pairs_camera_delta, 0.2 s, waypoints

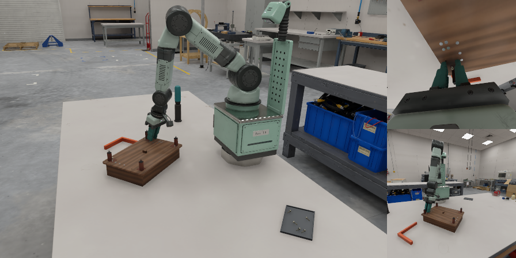R -196 36 1452, -27 81 52, -57 30 -76, 20. Camera 659, 1 -93 -37

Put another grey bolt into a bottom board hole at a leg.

position x=+0 y=+0 z=+0 grip=-10
